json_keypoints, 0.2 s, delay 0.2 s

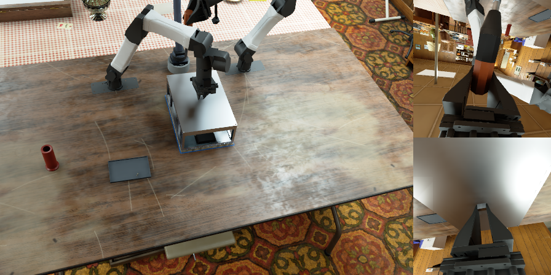R 323 2 895, 31 -2 -95, 4 100 0, 17. L 96 -2 1089, 13 -94 -32, 99 14 0, 34. Camera 1401 -410 2071, -58 25 -78, 29 95 9
{"right": {"points": [285.6, 3.8, 1009.2, 322.1, -16.6, 895.2, 323.6, 20.5, 895.1]}, "left": {"points": [80.1, 110.4, 1128.0, 122.3, 1.5, 1089.5, 69.0, -5.8, 1089.3]}}

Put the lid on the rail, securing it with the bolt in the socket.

{"right": {"points": [286.5, 3.8, 1010.1, 321.9, -23.2, 895.7, 324.1, 28.9, 896.0]}, "left": {"points": [80.1, 110.2, 1128.1, 117.4, 0.7, 1089.4, 74.1, -5.2, 1089.2]}}
